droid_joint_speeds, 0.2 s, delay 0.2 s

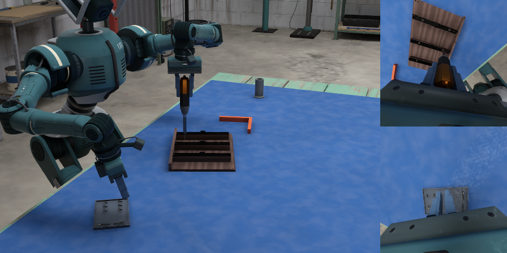R joints 76 54 -70 69 -89 85 -43, 560 -373 68, 11 24 -96, 83 -56 -5, 8. L joints 102 23 -81 95 -77 102 25, 432 51 218, -1 -1 -100, -76 -65 1, 32. Torso joints 275. Base. Camera 1478 -1224 747, -58 73 -37, 78 62 -1

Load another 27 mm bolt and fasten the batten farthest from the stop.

[0.07, -0.28, -0.16, -0.54, -0.24, 0.08, -0.08, 0.92, 0.00, -0.01, -0.01, -0.01, 0.00, 0.01, 0.00, 1.00, 0.000, 0.000, 0.000, 0.00]
